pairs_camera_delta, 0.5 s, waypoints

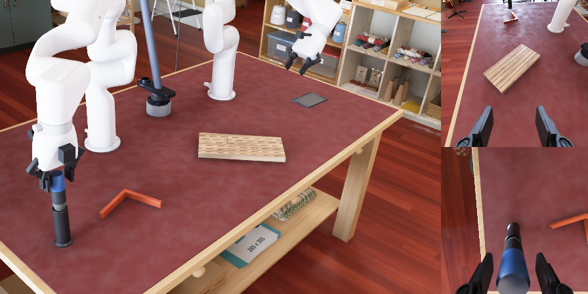R -406 77 1214, -15 82 55, 65 -33 68, 60. L 285 -304 1842, -55 83 -9, -70 -41 59, 60. Camera 915, 8 -86 -51

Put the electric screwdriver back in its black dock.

R: position x=+4 y=-67 z=-41 grip=+20
